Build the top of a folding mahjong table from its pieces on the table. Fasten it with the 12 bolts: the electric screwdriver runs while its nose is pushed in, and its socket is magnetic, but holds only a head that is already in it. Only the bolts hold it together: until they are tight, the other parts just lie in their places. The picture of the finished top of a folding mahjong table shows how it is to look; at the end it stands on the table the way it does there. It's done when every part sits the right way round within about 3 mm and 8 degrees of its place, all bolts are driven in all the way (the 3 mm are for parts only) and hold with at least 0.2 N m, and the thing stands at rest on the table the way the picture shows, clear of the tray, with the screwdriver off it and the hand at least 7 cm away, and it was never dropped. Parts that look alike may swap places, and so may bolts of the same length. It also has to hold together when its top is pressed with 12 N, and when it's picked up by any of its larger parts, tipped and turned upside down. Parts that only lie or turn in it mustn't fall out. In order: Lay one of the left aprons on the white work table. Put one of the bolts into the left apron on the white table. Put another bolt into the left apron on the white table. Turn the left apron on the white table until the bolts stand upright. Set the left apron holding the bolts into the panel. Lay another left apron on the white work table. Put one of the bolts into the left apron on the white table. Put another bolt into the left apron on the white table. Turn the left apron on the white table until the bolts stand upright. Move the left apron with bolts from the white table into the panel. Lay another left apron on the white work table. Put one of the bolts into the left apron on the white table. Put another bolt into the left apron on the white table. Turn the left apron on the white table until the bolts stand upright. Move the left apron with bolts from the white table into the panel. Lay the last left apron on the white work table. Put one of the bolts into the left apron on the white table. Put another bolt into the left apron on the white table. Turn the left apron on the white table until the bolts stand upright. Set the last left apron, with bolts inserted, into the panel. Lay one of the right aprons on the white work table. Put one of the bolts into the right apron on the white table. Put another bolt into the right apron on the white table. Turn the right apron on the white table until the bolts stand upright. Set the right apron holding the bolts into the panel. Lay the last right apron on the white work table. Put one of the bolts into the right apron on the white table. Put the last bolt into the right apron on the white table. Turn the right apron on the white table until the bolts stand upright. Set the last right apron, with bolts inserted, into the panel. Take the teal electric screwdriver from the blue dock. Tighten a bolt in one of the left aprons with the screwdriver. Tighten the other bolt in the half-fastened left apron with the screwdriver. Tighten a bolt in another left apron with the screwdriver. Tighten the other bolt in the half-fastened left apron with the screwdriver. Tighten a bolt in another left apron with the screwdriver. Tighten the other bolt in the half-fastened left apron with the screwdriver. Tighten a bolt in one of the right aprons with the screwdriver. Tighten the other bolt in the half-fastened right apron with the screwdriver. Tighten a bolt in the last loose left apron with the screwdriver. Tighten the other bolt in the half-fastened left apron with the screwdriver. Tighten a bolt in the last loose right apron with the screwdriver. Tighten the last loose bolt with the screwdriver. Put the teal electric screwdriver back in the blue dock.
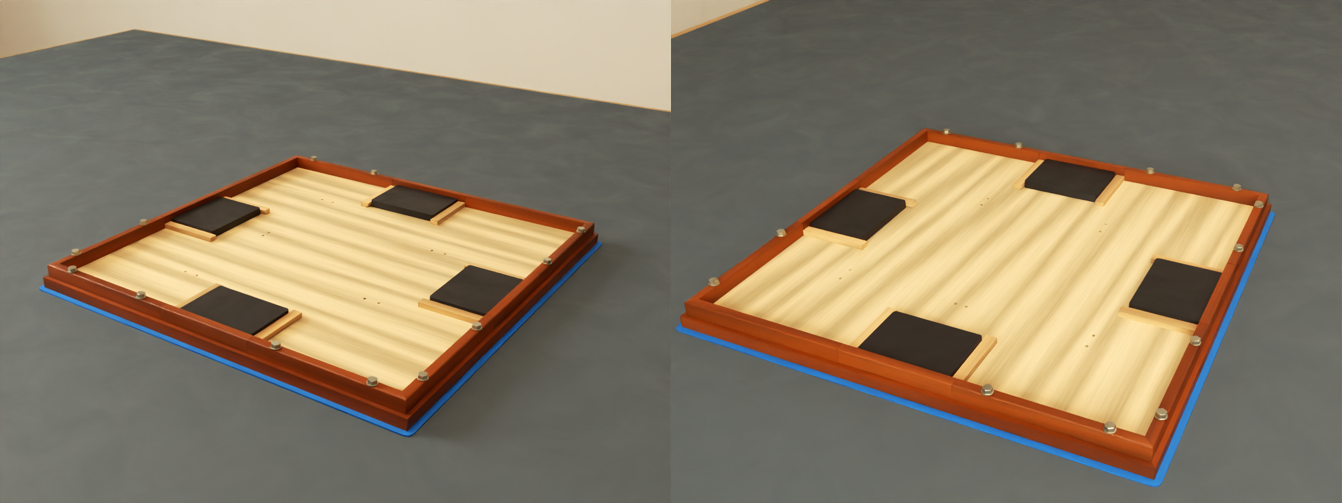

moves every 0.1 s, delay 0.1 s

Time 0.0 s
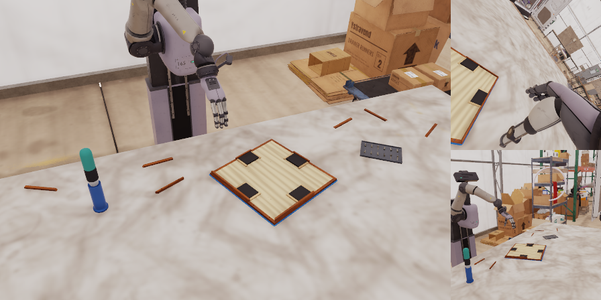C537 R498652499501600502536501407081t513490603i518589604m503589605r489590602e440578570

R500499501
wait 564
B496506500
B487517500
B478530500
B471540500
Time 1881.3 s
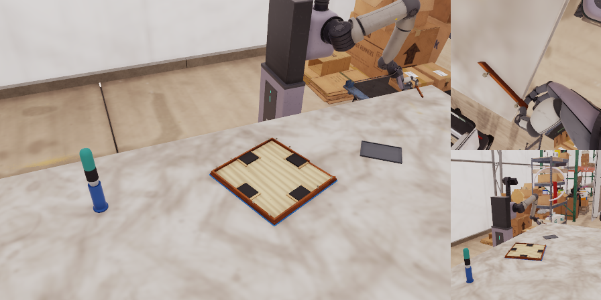C537 R730721677599503485497600503000t516531590i516549591m505538553r492537547e687625666

Rt500502499i500498499
Rt500501500i500499500
Rt500499500i500501500
hold
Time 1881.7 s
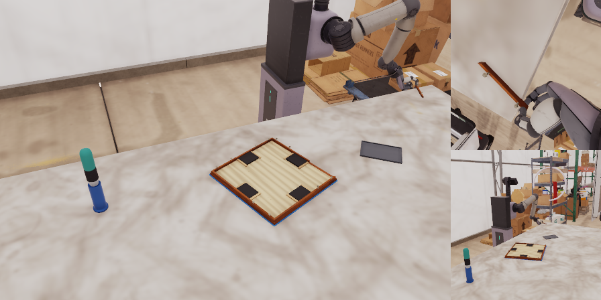C537 R730721677599503485497600503000t515531590i515549591m505538553r492537546e687625666

hold
Rt500499500i500502500
Rt500494501i500506500m500499502r500499502
Rt499493500i499506500m500499506r500498505
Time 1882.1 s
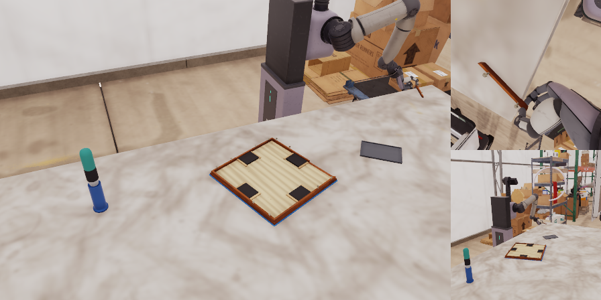C537 R730721677599503485497600503003t515529590i515551591m505538553r492537546e687625666

Rt499495500i499503500m500498506r500498506
Rm500500506r500498505
Rm500500504r500499504
hold
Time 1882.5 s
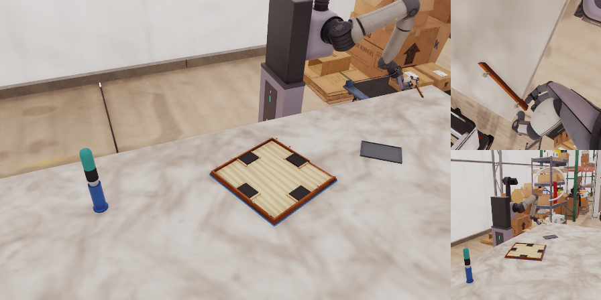C537 R730721677599503485497600503010t514523590i514556591m505536560r492534553e687625666

Rm500500502r500500502
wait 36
R498499501
R495499501
R490499502
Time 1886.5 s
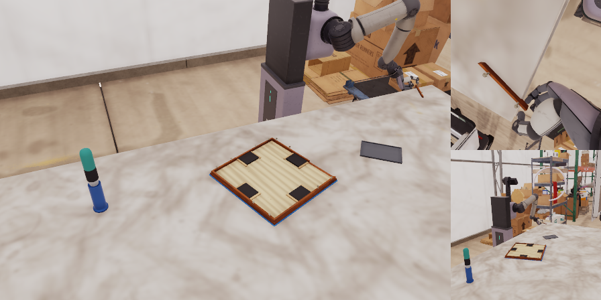C537 R730721677599503485497600503010t514523590i514556591m505536562r492534555e687625666

R484499503
R482496503501501504500
R484490502501501511500
R490483501502501521500
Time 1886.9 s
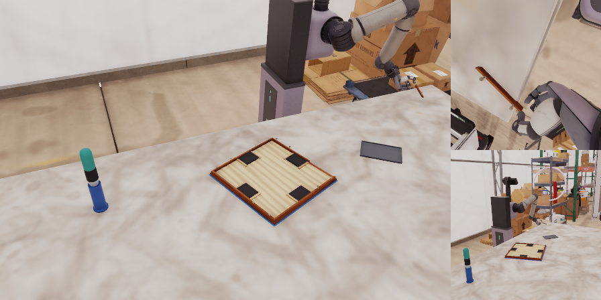C537 R726721678599504485496600503010t514523590i514556591m505536562r492534555e686624667

R495477500502502530500
R499477500503502532500
R502482502504501526500
R504489503505500520500e477479525
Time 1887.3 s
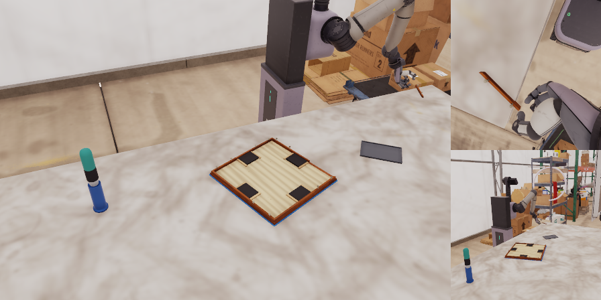C537 R723716677593534483467594505010t514523590i514556591m505536562r492534555e678609664

R506492502504500514500e487489517
R507494501504500512500e497495495
R506495501503500512500e507502466
R506495500503500519500e518515432
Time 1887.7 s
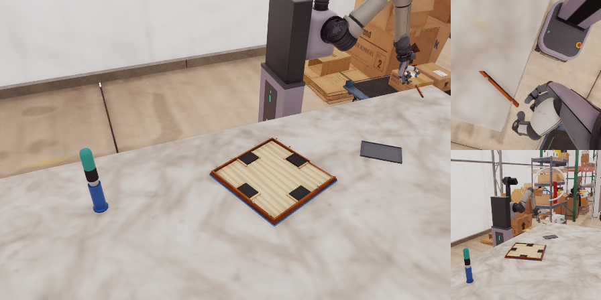C537 R725713678583554486447584510010t514523590i514556591m505536562r492534555e672604666

R508493499504500528500
R510491498506500535500
R511490497508501538500
R509491497509508532500
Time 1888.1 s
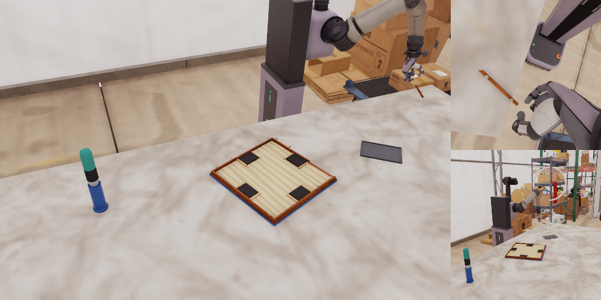C537 R727712678561578489423562514010t514523590i514556591m505536562r492534555e681616642

R505494496508520522500
R502496494505530512500
R500498492503537507500
R499498491503539505500
